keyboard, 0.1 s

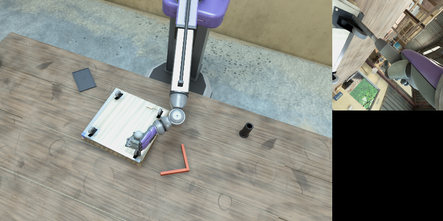R -121 915 433, -99 5 13, -12 19 -97, 0, tips 35 65 102, 19 32 75, 6 29 74, -9 26 68, -20 27 69. Base. Camera 1107, 5 85 53, 100 -5 0

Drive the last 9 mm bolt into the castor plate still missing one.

> f1
